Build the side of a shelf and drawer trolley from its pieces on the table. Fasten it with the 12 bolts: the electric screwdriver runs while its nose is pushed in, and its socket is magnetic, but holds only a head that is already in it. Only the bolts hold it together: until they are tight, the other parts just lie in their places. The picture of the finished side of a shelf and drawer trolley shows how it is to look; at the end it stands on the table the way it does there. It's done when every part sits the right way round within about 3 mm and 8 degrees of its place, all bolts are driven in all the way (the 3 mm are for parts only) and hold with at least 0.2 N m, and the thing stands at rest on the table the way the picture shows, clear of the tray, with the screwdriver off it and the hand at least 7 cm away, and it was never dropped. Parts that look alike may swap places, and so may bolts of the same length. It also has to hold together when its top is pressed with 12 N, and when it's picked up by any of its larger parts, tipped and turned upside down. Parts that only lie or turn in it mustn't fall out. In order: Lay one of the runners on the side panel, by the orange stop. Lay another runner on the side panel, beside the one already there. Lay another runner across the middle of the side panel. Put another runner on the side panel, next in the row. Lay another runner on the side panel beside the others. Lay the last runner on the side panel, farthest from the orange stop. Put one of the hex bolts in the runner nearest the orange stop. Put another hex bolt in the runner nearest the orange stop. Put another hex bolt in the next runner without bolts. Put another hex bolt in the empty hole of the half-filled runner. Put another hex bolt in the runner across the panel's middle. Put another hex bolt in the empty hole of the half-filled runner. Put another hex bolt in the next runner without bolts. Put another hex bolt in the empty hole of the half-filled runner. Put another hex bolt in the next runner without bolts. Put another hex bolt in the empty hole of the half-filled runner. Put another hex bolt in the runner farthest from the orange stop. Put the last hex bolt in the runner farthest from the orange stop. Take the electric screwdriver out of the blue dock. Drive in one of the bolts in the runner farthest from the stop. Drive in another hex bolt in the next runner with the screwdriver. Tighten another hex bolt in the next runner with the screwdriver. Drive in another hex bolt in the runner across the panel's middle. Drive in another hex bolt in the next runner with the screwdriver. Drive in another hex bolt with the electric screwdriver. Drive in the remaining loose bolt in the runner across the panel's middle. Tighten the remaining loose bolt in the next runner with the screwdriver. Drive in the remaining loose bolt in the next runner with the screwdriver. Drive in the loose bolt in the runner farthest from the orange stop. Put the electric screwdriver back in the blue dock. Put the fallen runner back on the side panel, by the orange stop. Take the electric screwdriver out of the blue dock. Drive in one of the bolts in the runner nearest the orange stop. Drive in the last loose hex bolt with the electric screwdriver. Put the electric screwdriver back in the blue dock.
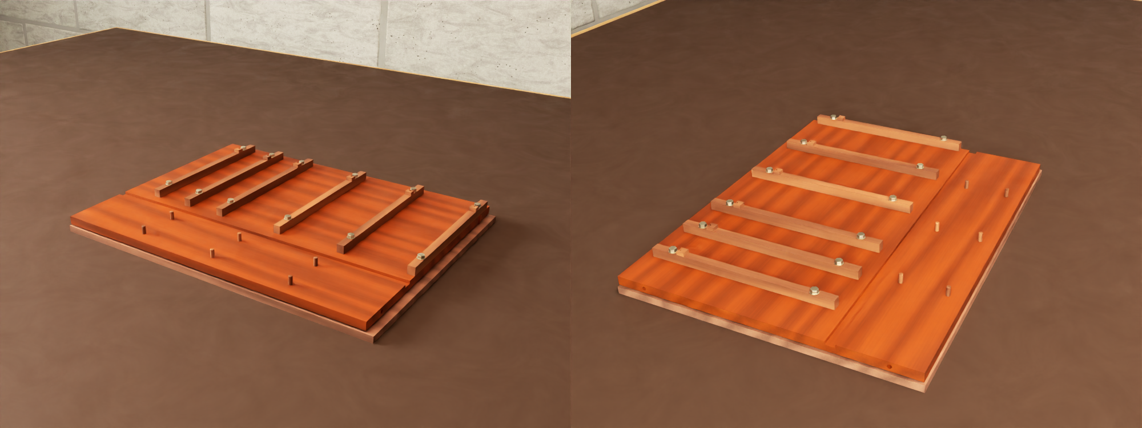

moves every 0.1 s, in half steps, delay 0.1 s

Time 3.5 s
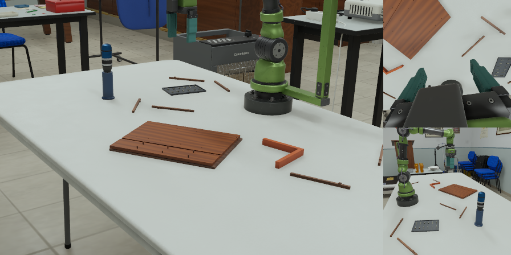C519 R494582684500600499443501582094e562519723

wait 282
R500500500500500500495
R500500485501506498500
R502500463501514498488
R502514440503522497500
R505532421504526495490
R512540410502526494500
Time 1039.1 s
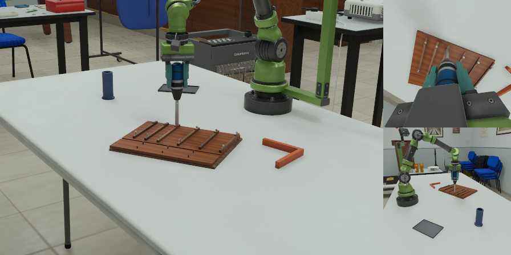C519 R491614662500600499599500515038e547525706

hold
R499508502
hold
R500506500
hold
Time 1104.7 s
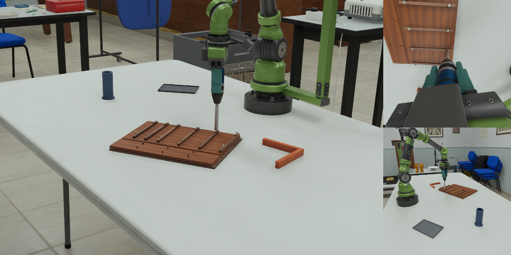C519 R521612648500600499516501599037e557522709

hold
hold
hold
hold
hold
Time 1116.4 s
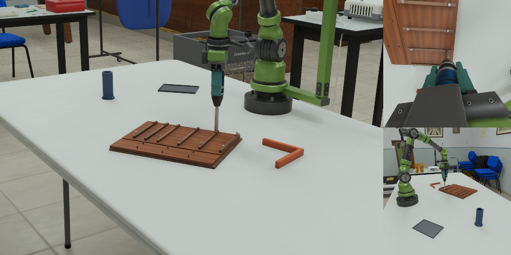C519 R521614648500600500516500599037e556522708

hold
hold
hold
hold
hold
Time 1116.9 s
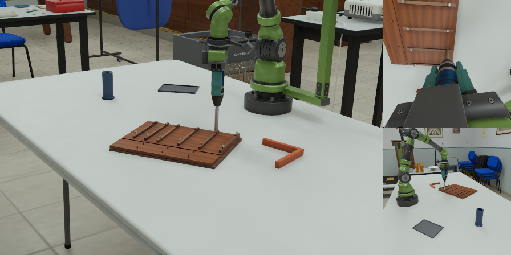C519 R521614648500600500516500599037e556522708

hold
hold
hold
hold
hold
hold
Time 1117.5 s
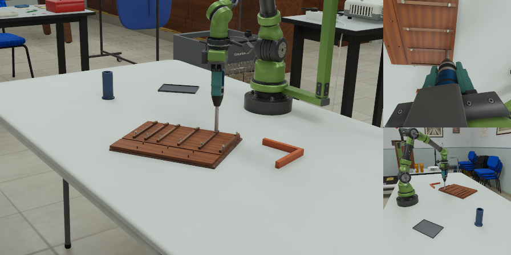C519 R521614648500600500516500599037e556522708

hold
hold
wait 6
R500506500498498501500
R500504500498492501500
R498502499500490500500
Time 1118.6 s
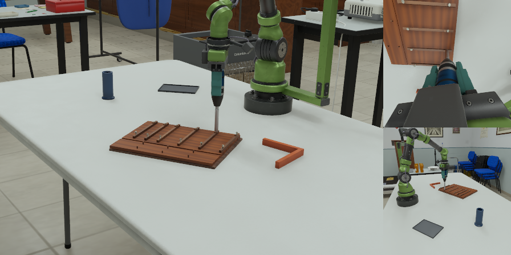C519 R521614648500600500515500599037e557522708

R498500499500494500500
R500500500
R500498500
R500496500
hold
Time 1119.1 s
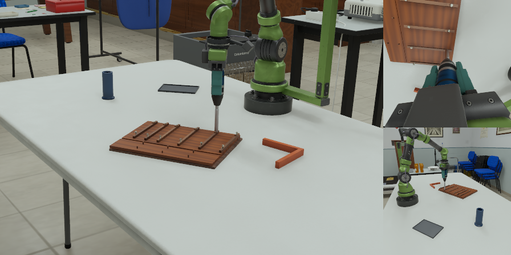C519 R521614648500600500511500599037e556522708

R498494499
R500492500
R500492500
hold
hold
hold
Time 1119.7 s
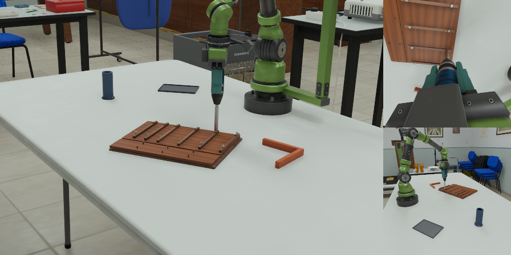C519 R521613648500600500511500599037e557522709

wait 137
R500494500
R500484500500506500500
R499476487500510500500
R496476455
R497482429500498500500e470518459
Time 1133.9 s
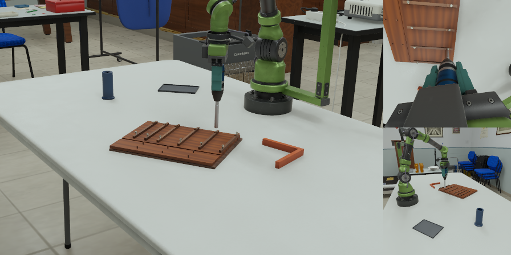C519 R520610646500600500516500599037e557522709

R501490415
R502496411498496499500
R504498412
R503498420499496502500
R503496437499496502500
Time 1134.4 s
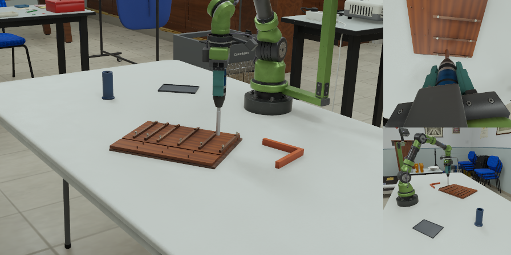C519 R521608621500600500512500599037e549531691

R502496457
R500498479
hold
hold
hold
hold
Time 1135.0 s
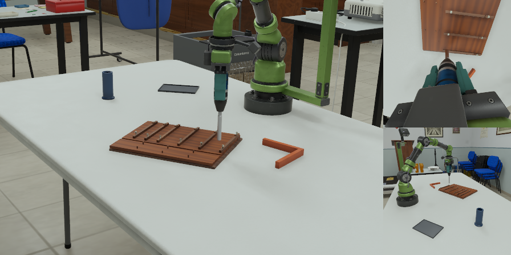C519 R521608615500600500511500599037e548534687

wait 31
R504498499
R511502499
R513506497
R513506497
R509506498
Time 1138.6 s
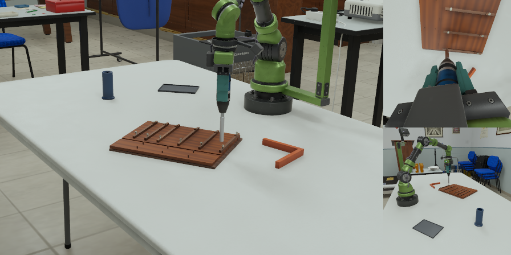C519 R523609615500600500511500599037e548534687

R502506499
R501506498
R500504500
R500504500
R499502498
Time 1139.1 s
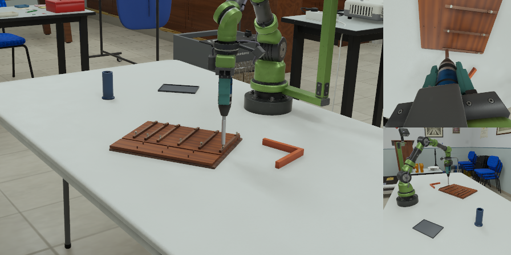C519 R524611615500600500511500599037e548534686

R499502498
R500502500
hold
hold
hold
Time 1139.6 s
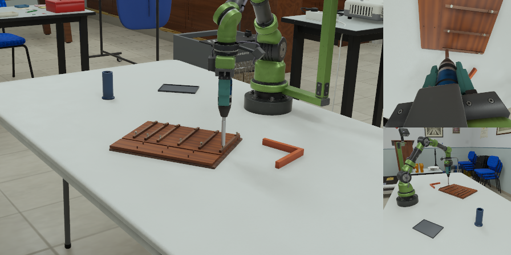C519 R524611614500600500511500599037e548535686

R497500503
R497500503500476500500
R497500503500432500500
R498500501500402500500
R500500500500392500500
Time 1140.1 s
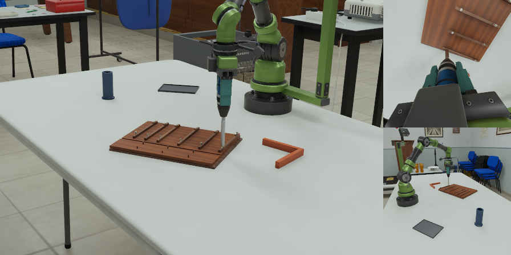C519 R523612615500600499478501598037e547534687

R500500500500416500500
R500500500500460500500
hold
hold
hold
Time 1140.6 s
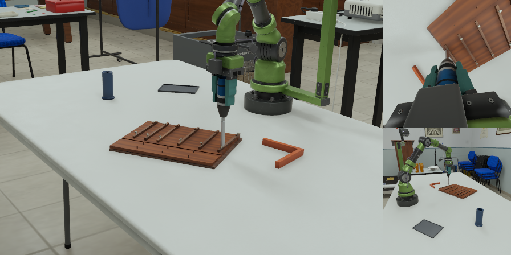C519 R524612615501600499435501576037e545535688

hold
hold
hold
hold
hold
hold
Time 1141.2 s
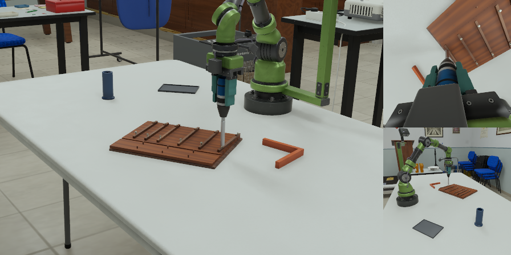C519 R524612615501600499435501576037e545535688

hold
hold
hold
hold
hold
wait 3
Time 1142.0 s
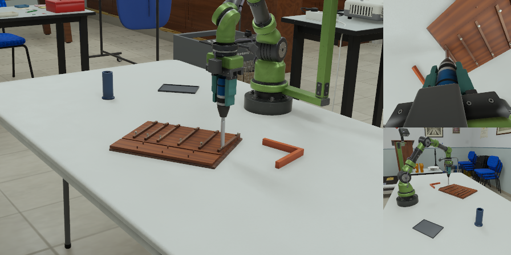C519 R523612615501600499435501576037e545535688

hold
hold
hold
hold
hold
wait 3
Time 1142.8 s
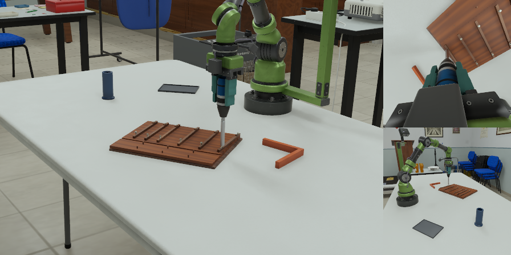C519 R523612615501600499435501576037e545535688

hold
hold
hold
hold
hold
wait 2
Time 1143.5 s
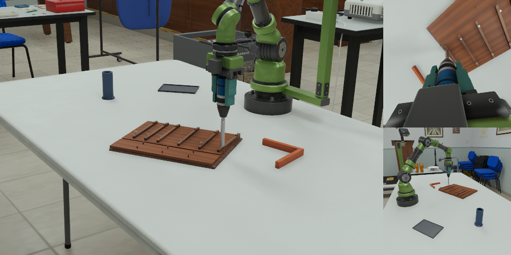C519 R523612615501600499435501576037e545535688

hold
hold
hold
hold
hold
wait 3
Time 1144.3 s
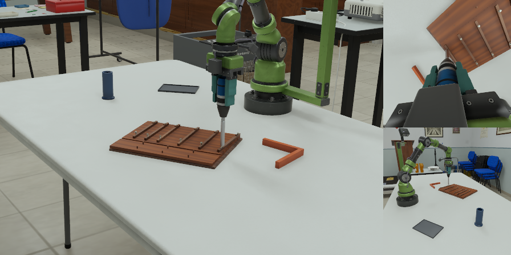C519 R523612615501600499435501576037e545535688

hold
hold
hold
hold
hold
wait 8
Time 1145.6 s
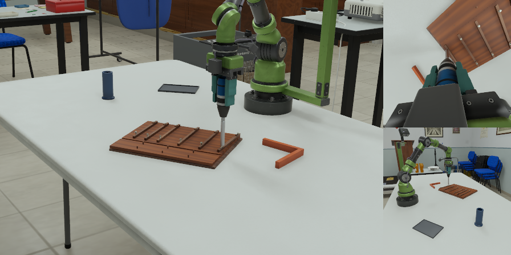C519 R523612615501600499435501576037e545535688

hold
hold
hold
hold
hold
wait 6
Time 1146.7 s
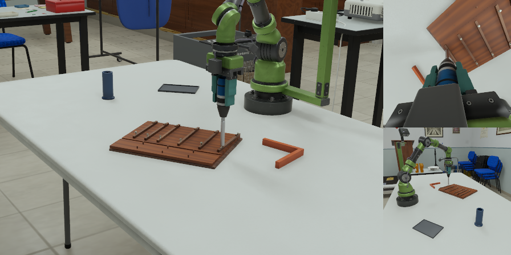C519 R523612615500600499435501576037e545535688

hold
hold
hold
hold
hold
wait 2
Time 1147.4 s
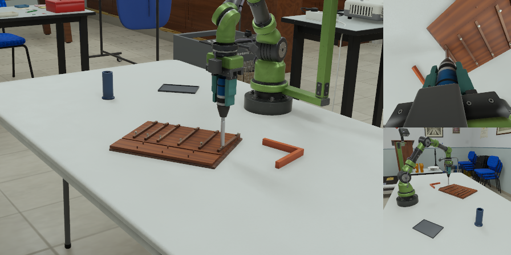C519 R523612615500600499435501576037e545535688

hold
hold
hold
hold
R501498498
R503498497
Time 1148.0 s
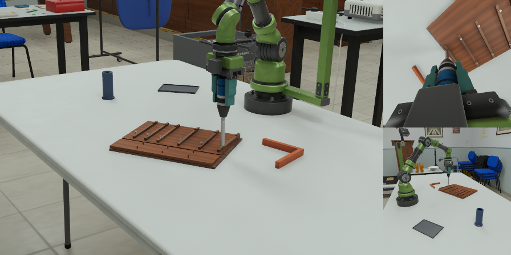C519 R523612615500600499435501576037e545535688

R503498497
R503496497
R503498497
R502502499
R500502500
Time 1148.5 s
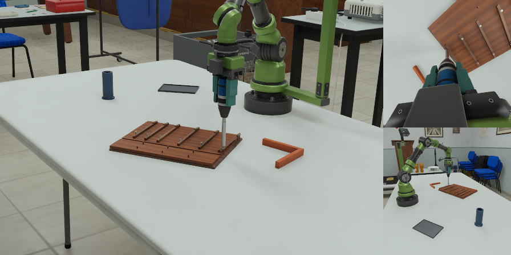C519 R524612614500600499435501576037e545535687

hold
hold
R500498500
hold
hold
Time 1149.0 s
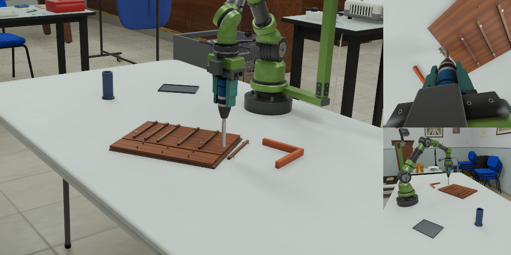C519 R524612614500600499435501576037e545535687

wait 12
R500500500
R500504500
R500506500
R500506500
R500504500
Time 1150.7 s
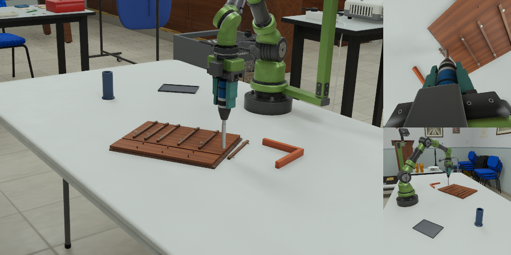C519 R524614614500600499435501576037e545536687

hold
hold
R498498499
hold
hold
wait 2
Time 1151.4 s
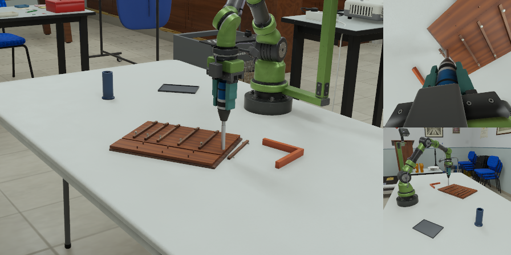C519 R524614614500600499435501576037e544536686

hold
hold
R500500500
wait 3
R500492500
R500486500
R500488500
